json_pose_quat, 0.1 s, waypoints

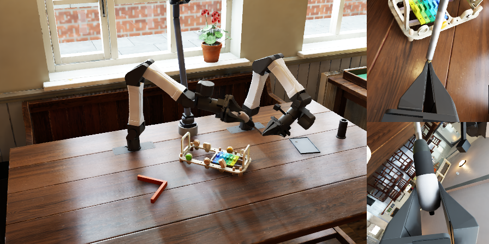R 346 121 219, 59 79 -13, -57 53 62, 34. L 326 244 107, 1 -77 -64, -99 -11 10, 2. Camera 1708 -642 952, -84 30 -44, 34 94 -1
{"right": {"position": [0.346, 0.121, 0.219], "rotation": [0.456, -0.093, 0.747, 0.474], "gripper": 0.034}, "left": {"position": [0.326, 0.244, 0.107], "rotation": [0.316, 0.688, -0.589, 0.281], "gripper": 0.002}}

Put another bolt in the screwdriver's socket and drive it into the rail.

{"right": {"position": [0.345, 0.121, 0.218], "rotation": [0.452, -0.095, 0.750, 0.473], "gripper": 0.024}, "left": {"position": [0.327, 0.243, 0.106], "rotation": [0.313, 0.688, -0.592, 0.280], "gripper": 0.000}}
